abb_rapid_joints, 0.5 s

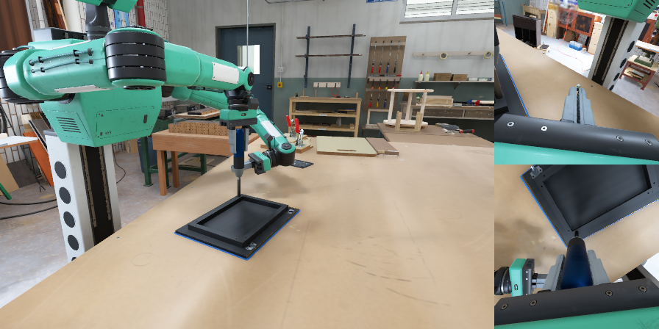R joints 95 5 -95 95 -86 85 -65, 491 107 186, 0 -1 -100, -42 -91 0, 34. L joints 58 55 -87 91 149 -91 68, 413 222 79, -70 -69 -18, -71 71 2, 2. Torso joints 594. Base. Camera 913 -687 391, -43 86 -28, 90 44 0
T_ROB_R: MoveAbsJ [95.0,4.5,-95.1,95.4,-85.8,85.2,-64.6], vmax, fine, tool0;
T_ROB_R: g_MoveTo 34.4;
T_ROB_L: MoveAbsJ [58.3,54.8,-87.0,90.9,148.8,-91.4,67.9], vmax, fine, tool0;
T_ROB_L: g_MoveTo 1.7;
Set_torso [594.2];
Set_base [0.0,0.0,0.0];

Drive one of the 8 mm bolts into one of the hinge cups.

T_ROB_R: MoveAbsJ [94.7,4.5,-95.3,95.4,-86.0,84.8,-64.6], vmax, fine, tool0;
T_ROB_R: g_MoveTo 0.2;
T_ROB_L: MoveAbsJ [57.1,53.5,-86.3,91.0,150.4,-90.8,67.3], vmax, fine, tool0;
T_ROB_L: g_MoveTo 0.0;
